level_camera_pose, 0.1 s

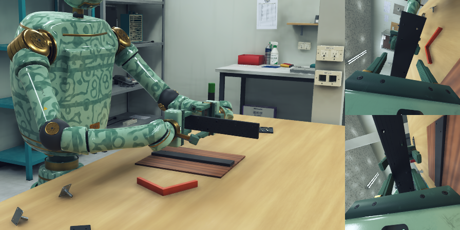R 54 334 1537, 44 1 90, -1 100 0, 47. L 90 334 1539, -44 -1 -90, -2 100 0, 80. Base. Camera 502, 0 20 98, 100 -2 0
R513583634544501590499600500047 L523584635456499410498600500080 B500500500

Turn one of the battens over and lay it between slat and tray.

R513583634544501590500600499038 L523583635456499410498600500040
